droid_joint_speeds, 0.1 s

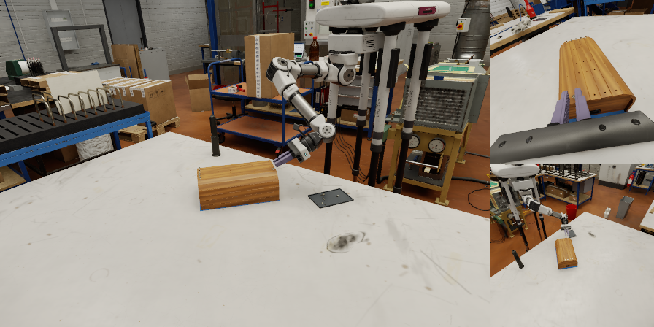R joints 11 102 -123 111 -140 97 134, 777 180 143, 81 -36 -46, -40 -92 1, 12. Torso joints 674. Base. Camera 1449 1051 661, -47 -77 -42, -84 54 -5

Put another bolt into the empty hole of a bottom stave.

[0.01, 0.08, 0.25, 0.09, 0.60, -0.23, -0.55, 0.89, 0.001, 0.000, 0.000, 0.00]
